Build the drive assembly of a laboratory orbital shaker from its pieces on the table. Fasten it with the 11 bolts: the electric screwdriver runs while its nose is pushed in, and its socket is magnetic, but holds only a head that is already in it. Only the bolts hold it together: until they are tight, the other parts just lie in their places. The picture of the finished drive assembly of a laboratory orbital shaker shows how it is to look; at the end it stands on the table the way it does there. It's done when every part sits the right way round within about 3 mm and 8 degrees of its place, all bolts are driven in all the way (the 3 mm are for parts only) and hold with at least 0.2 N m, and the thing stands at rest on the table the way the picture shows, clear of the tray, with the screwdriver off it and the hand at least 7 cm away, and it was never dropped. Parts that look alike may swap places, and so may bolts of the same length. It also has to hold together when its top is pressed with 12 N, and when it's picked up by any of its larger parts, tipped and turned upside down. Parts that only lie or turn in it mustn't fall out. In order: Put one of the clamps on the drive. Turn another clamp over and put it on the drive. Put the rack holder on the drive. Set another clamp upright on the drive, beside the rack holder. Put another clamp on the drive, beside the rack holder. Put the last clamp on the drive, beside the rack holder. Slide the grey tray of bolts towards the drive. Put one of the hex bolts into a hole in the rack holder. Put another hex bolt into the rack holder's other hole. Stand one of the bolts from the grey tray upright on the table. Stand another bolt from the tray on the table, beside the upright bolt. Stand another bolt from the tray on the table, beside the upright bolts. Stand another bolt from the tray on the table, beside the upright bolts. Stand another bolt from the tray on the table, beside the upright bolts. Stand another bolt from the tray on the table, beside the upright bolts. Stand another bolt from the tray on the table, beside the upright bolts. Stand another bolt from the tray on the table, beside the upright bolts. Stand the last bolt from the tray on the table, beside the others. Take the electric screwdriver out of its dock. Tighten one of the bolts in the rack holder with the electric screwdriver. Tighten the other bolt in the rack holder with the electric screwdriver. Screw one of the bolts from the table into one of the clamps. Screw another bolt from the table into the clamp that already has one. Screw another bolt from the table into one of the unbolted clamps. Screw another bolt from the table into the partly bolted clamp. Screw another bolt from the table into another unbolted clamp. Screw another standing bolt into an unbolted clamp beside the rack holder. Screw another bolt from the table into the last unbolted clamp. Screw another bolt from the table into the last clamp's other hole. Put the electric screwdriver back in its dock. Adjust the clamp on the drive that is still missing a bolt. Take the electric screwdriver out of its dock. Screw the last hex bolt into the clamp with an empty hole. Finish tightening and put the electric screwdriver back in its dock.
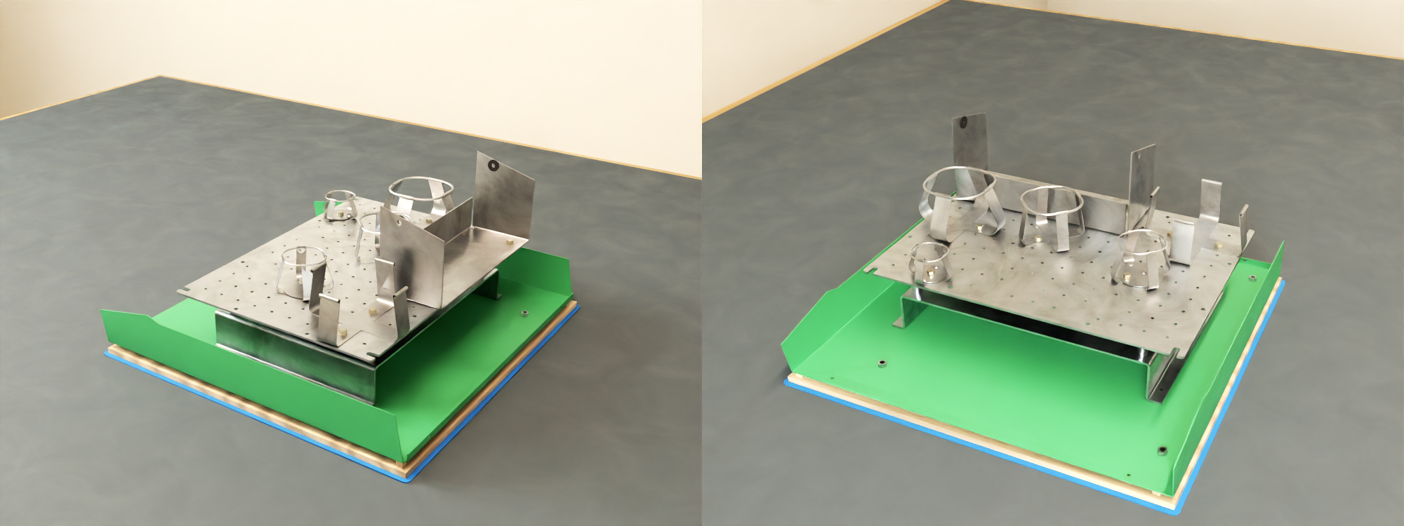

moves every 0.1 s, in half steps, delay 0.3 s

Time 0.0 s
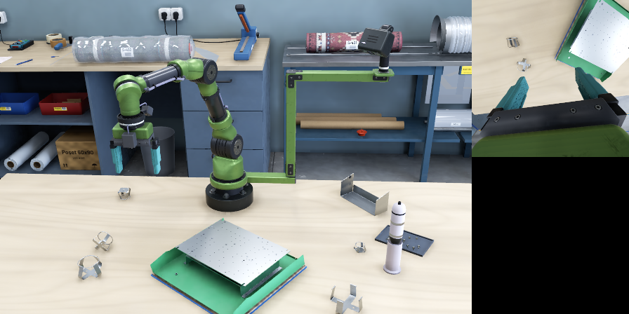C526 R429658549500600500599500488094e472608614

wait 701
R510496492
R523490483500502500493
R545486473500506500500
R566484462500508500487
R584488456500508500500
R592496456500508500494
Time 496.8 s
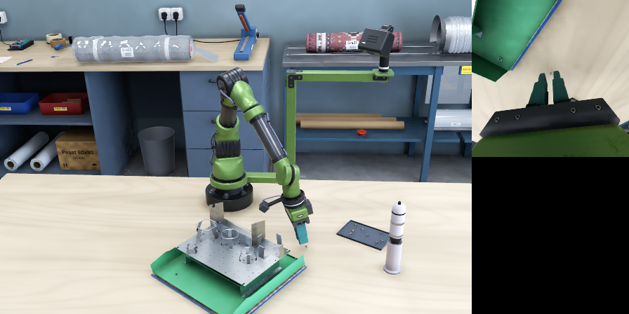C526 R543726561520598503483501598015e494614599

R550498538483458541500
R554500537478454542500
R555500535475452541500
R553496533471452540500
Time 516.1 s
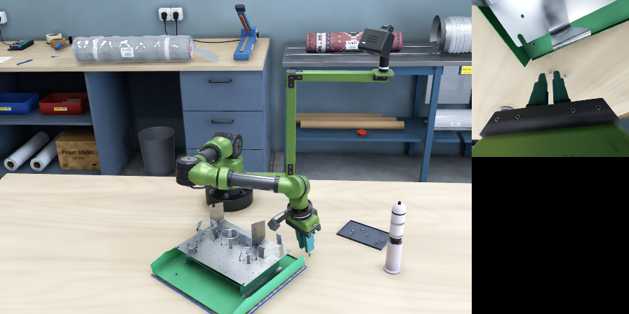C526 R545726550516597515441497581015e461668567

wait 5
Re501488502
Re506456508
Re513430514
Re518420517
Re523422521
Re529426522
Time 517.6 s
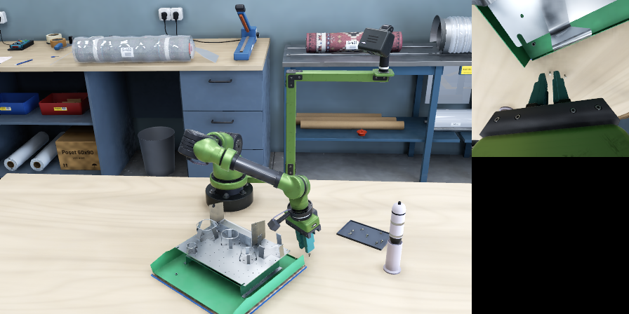C526 R545726551516597515441497581015e467647572

Re548450529
Re548456529
Re548462529
Re549468528
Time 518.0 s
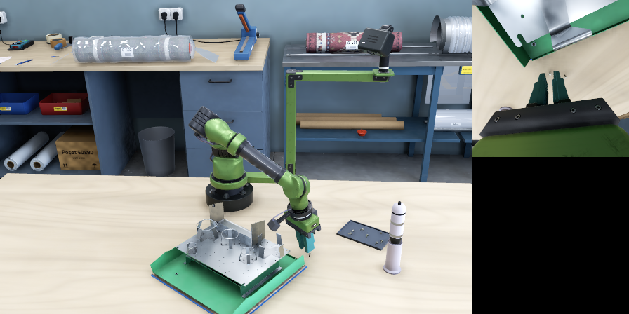C526 R545726550516597515441497581015e476634578

Re549472528
Re549476528
Re547480525
hold
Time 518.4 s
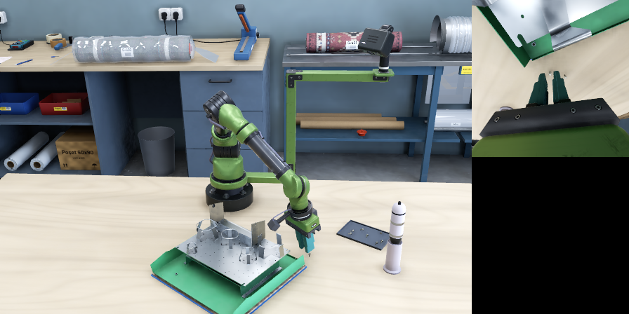C526 R545726550516597515441497581015e486626584

hold
hold
hold
hold
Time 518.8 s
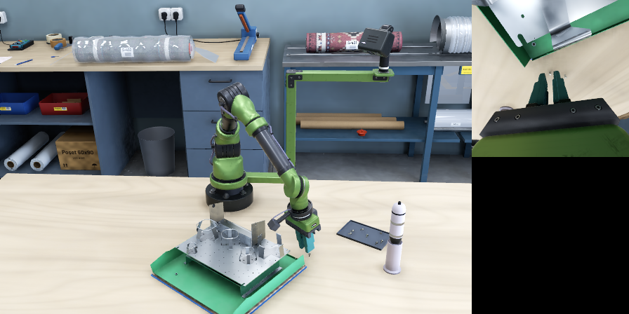C526 R545726550516597515441497581015e495622589

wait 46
R509500505495498505500
R520500511490494514500
R538502521481488524500
R554502529470484533500
R566500532463480538500
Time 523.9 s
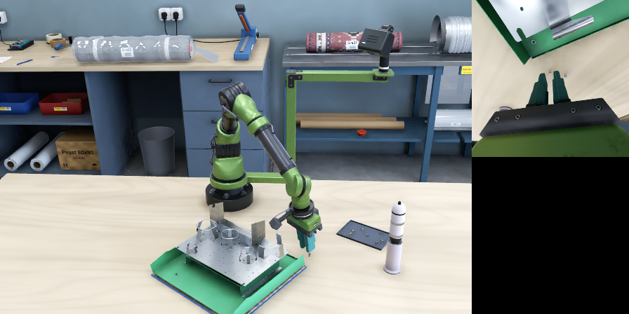C526 R546726551514598513440498580015e496622589

R570498533460478541500
R574496534458478541500
R577494537454478539500e595530548
R577494537453478537500e588544536
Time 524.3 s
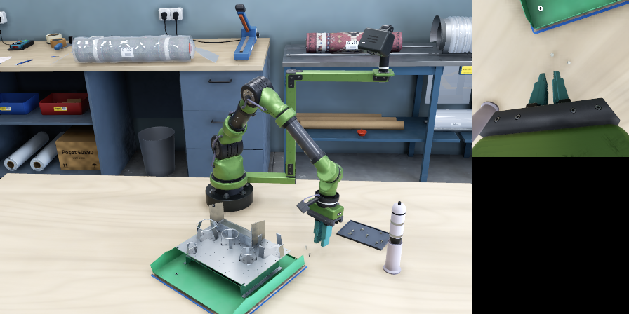C526 R558726557489599491431498572015e512620597

R578496535453478535500e581558522
R574494532454478531500e570572500
R571494529455480527500e560584483
R564496525461482523500e551592479
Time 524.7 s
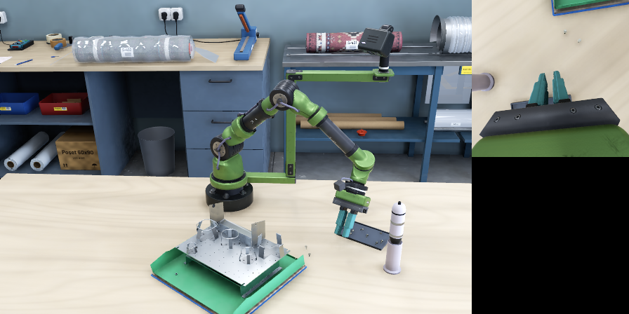C526 R574725565466583457420499561015e533627606

R556502523466484518500e545594479
R539512517476490512500e531580484
R519522507488496507500e520558489
R506520500495498503500
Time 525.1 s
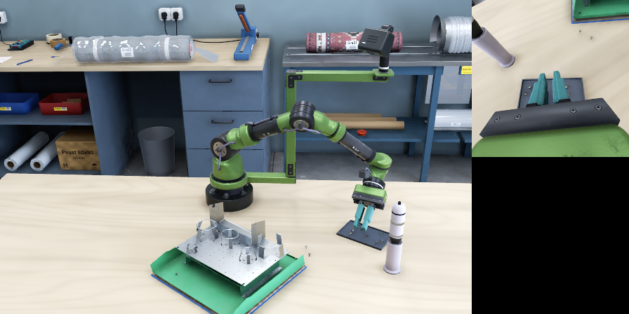C526 R589724572460559429413500549015e546644605

hold
R500502500
hold
hold
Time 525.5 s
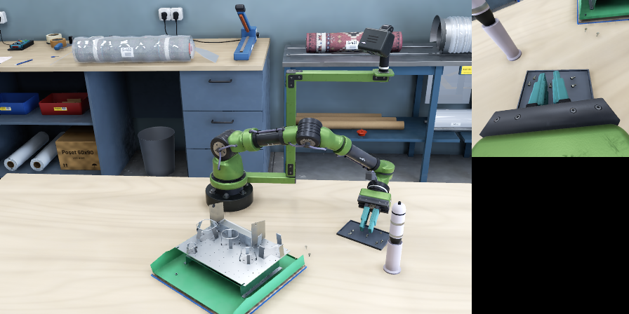C526 R593728573460550423411500547015e551657603

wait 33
R502502499500502500496
R505508497500504500500
R505512497500506500500
R504514499500504500507
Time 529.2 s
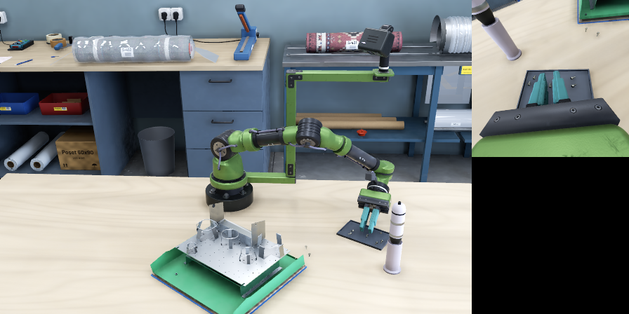C526 R593728573460550423411500546015e551657603

R502514501
hold
hold
hold
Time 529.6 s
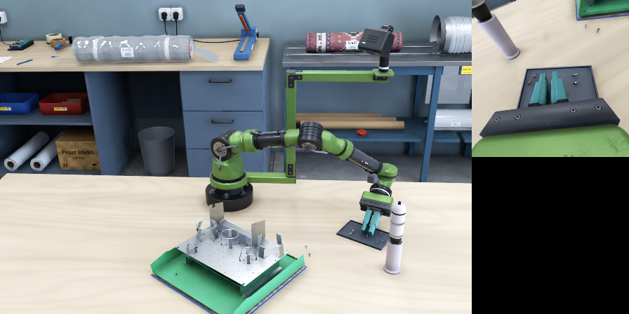C526 R593730573457550425413500549012e553660603

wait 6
Re497510489
hold
hold
hold
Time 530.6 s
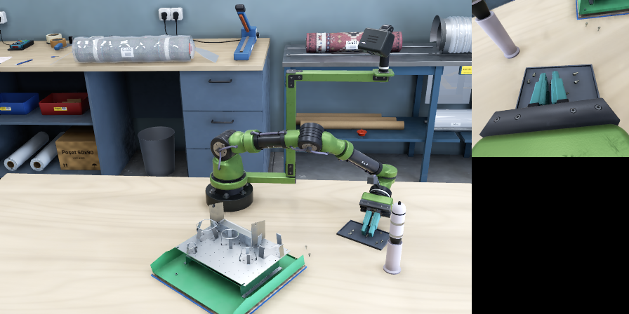C526 R593731573458550425413500549012e553661603

hold
hold
R500500500500500500489
hold
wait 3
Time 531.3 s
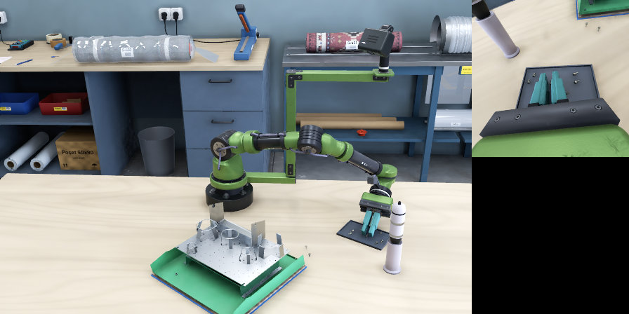C526 R593731573458550425413500549012e552662602

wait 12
R500492500
R498478499
R489474495507502496500
R474480489515504492500
R453492483524508486500
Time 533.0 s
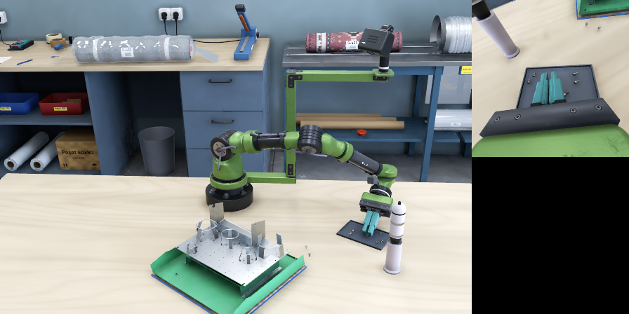C526 R594730573458550425413500549006e552662602

R436502477535510478500
R423506471543512472500e378482391
R417506469546512469500
R415506471546514467500
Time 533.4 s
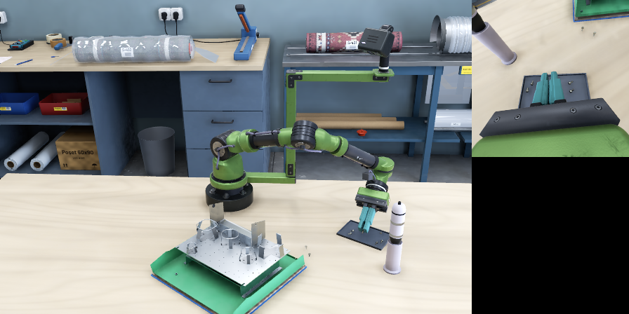C526 R588726571459560431414500551006e545655594

R414504473544514466500e336522425
R414502473542514466500
R415502469543514464500
R418500468543514462500e330558485
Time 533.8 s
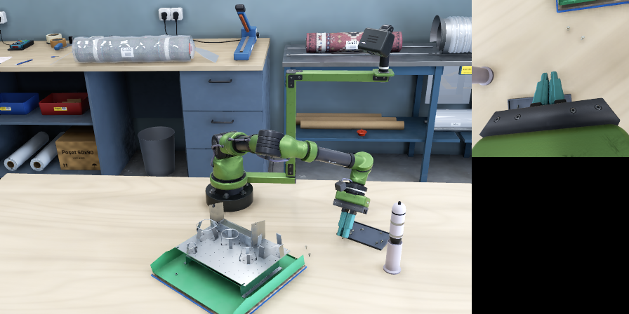C526 R571727565472587459419502559006e515652573

R420498468541514461500
R429498473534512466500
R439500480526510472500e399554523
R458512489519506482500
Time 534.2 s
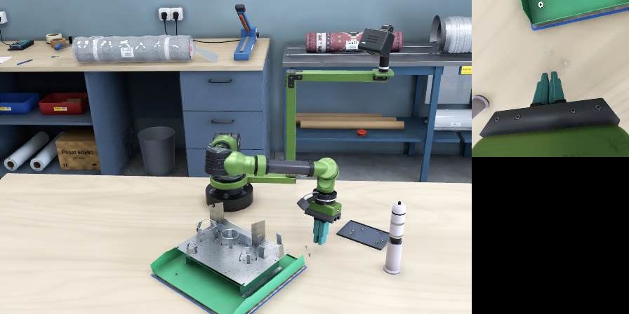C526 R553728559495599491426503567006e478662564

R477528494511504490500
R493532496
R498526499
R500516500500500500500
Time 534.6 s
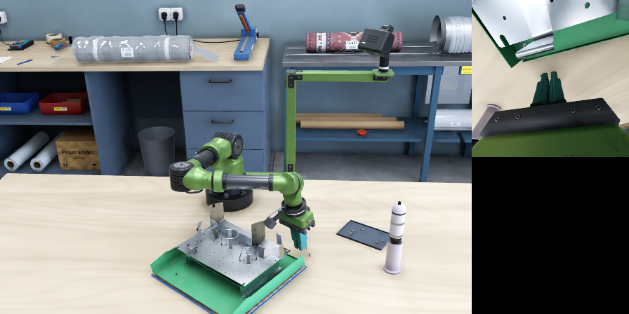C526 R540728554517598511432503573006e455674568

hold
hold
hold
hold
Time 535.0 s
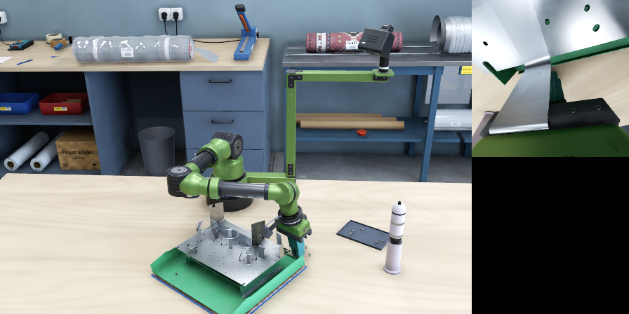C526 R539733554518597513433503574006e454677569

hold
hold
hold
R500502500500500500515
R500502500500500500509
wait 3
R500500500
hold
hold
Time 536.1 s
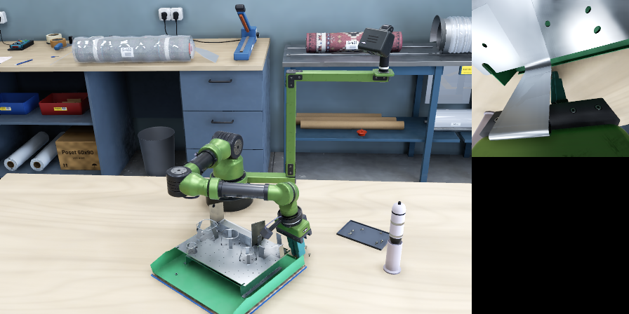C526 R539734554519597513433503574018e454677569

hold
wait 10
R500496500
R500486500
R500474500e500490500
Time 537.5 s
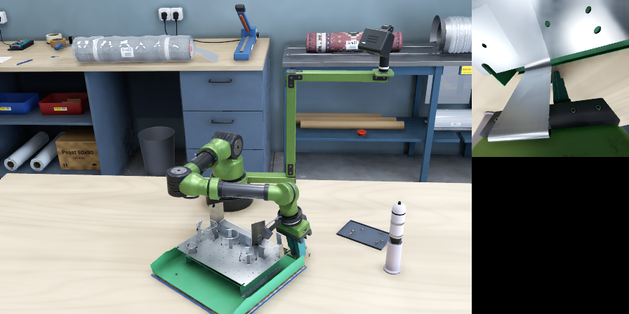C526 R539734554518597513433503574015e454677569

R498466499
R498466499
R500478500
hold
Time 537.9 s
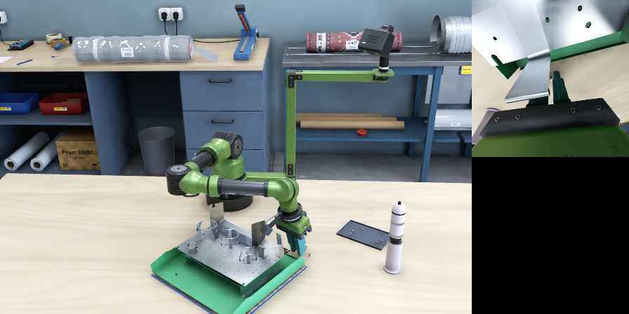C526 R539730554519597513433503574015e454676569

hold
hold
hold
hold
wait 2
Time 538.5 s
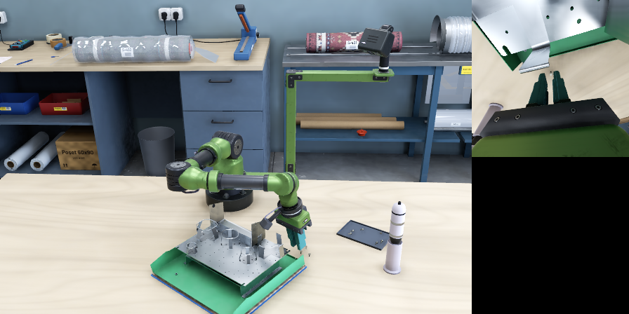C526 R539726554518597513433503574015e454673569

Re501478502
Re504444507
Re507420512
Re514414516
Re521414520
Re527416522
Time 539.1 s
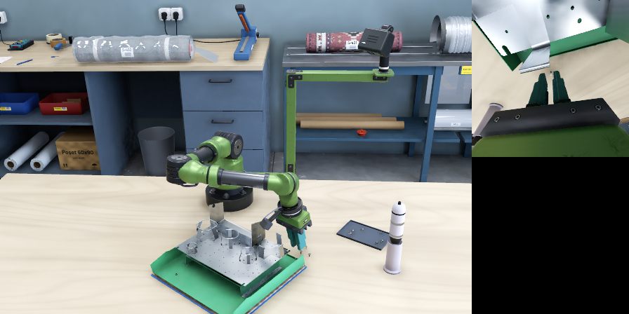C526 R539726554518597513433503574015e454667570

Re533422523
Re539426525
Re542432528
Re546438529
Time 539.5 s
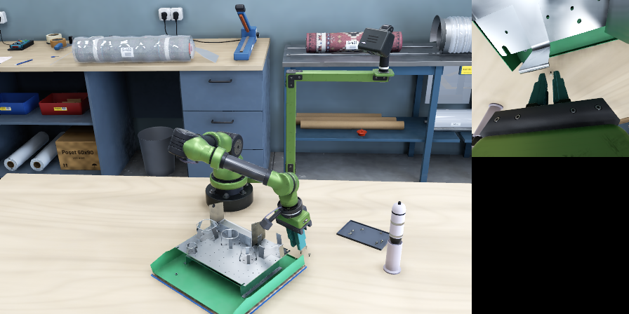C526 R539726554518597513433503574015e458649574

R499500502e548444529
Re550450528
Re552456529
Re552462529
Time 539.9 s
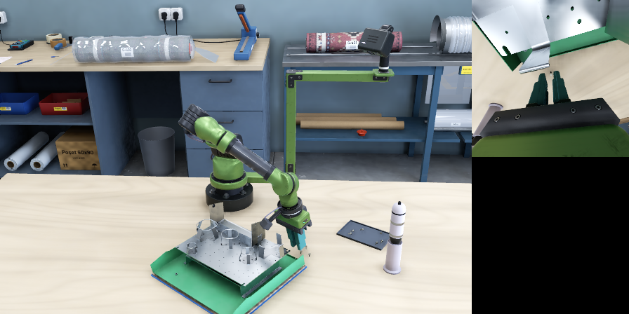C526 R539726554518597513433503574015e467634580

Re553466527
Re551472526
Re549476526
Re550480524
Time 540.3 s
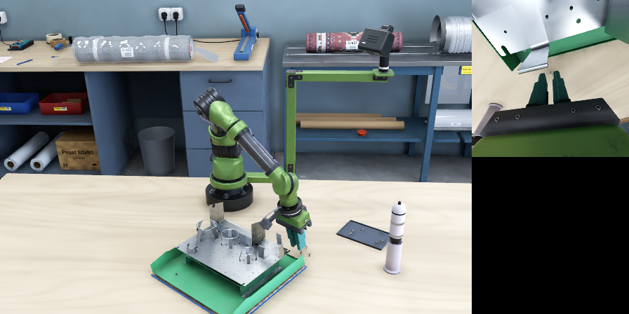C526 R539726554518597513432503574015e478625586

Re550484524
Re548488523
Re546490521
hold
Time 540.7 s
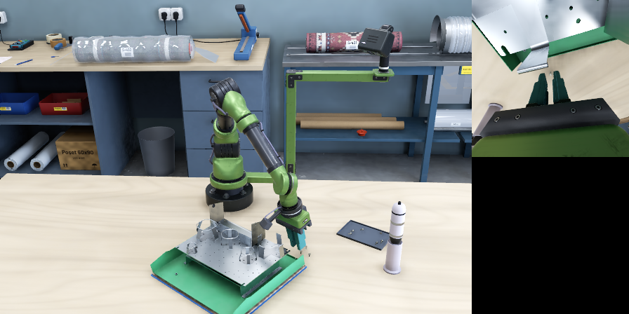C526 R539726554518597513432503574015e489619591

R500500500
hold
hold
R500500500
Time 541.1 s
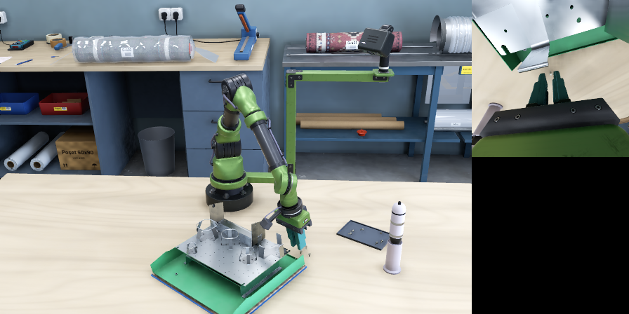C526 R539726554518597513432503574015e498617595

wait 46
R509500505499504502500
R522500512499510502500
R541500524497518503500
R561498535497528505500
R576498541495534509500
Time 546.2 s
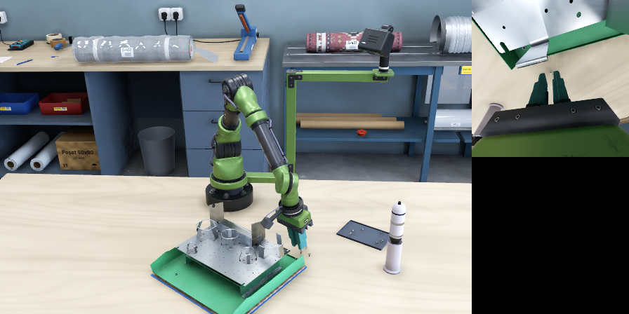C526 R540726555518598512434503575015e498617595

R581500545495536509500
R585500546495538509500
R587500546497540510500e567508537
R587500546499540510500
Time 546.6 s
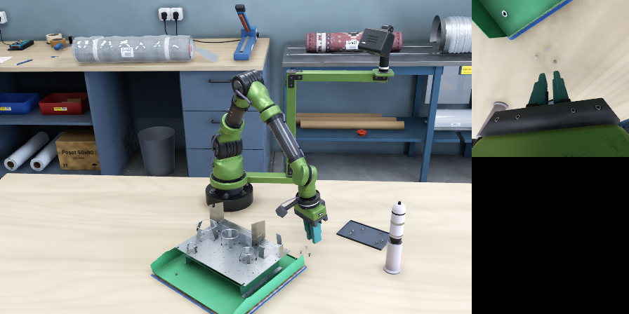C526 R554726562515599506451502587015e506616600

R587500546499538510500e555518519
R585500548499538510500e544522506
R582500549499538510500e541526501
R571502544500534508500e538528496
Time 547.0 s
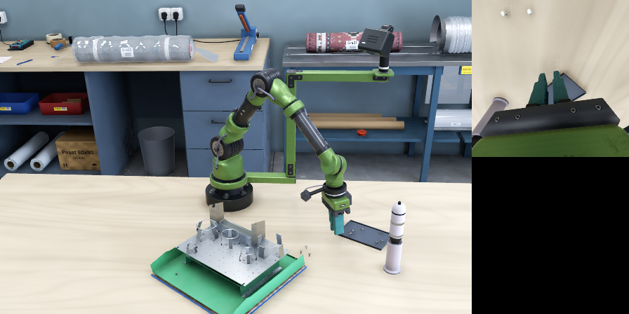C526 R572726572508600501478501597015e519617608

R559508534500528506500e532530490
R539516523501518502500
R522524512502508501500e513522481
R507522504
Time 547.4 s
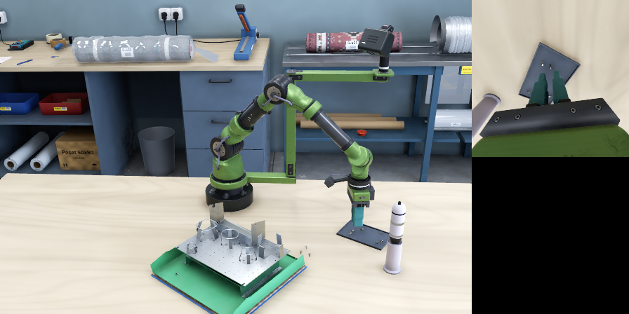C526 R589726582501600499503501600015e529623608

R500510500500502500500
R500502500
hold
hold
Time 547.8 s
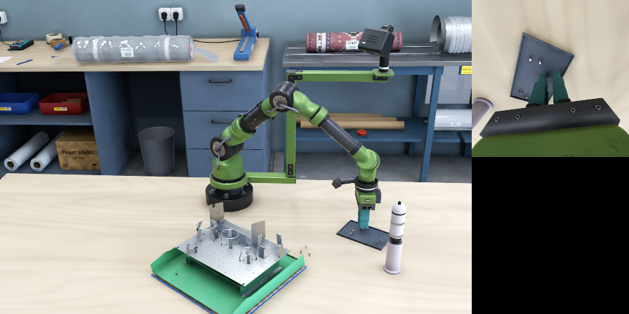C526 R593730584500600500509500600015e532628605

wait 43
R500500500500500500496
R499506496500502500500
R498510493500504500500
R498514493500502500506
R499512498
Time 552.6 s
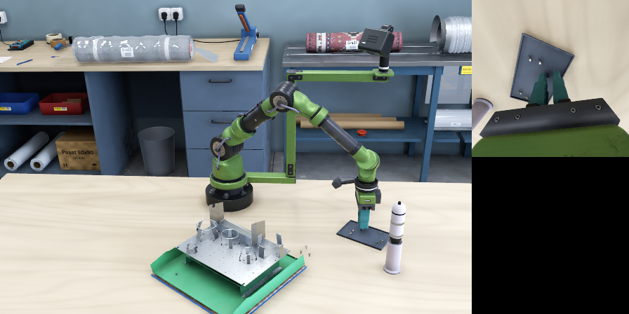C526 R593730584500600500510500600015e533628605

R500508500
R500504500
hold
hold
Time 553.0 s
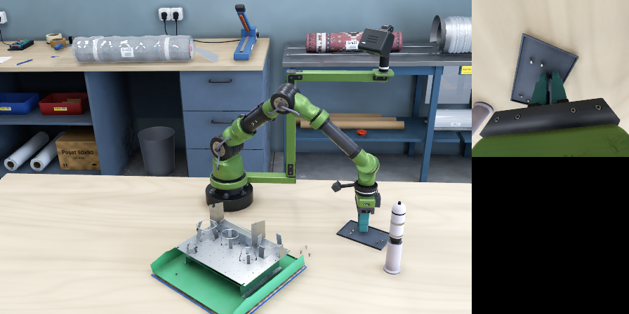C526 R592733583500600500511500599011e533629604

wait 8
R500500500500500500489
hold
Re494502490
hold
hold
hold
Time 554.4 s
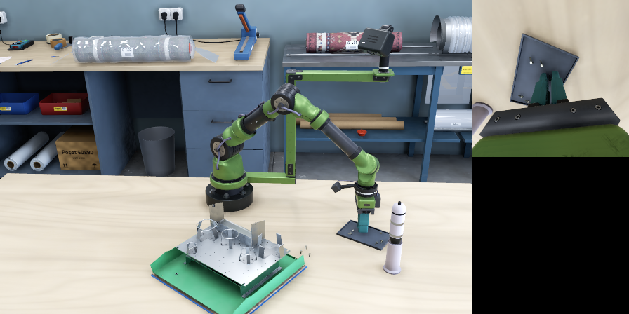C526 R593733583500600500511500599011e533629604

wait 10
R500498500
R500488500500504500500
R500482500500510500500e489494495
R500486500500524500500
R500496500500538500500e492500490
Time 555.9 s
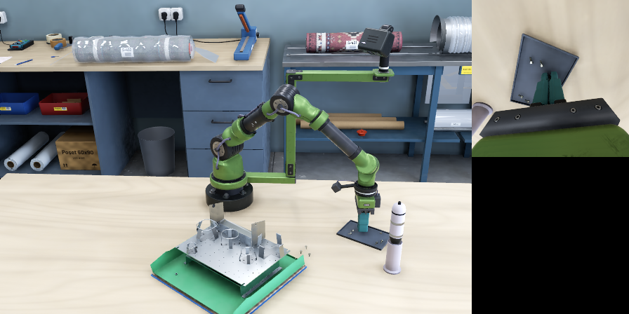C526 R592733583500600500511500599006e533629603

R500500500500550500500
R501500498500558500500e499500498
R502498501500560500500e499500496
R501500498500562500500
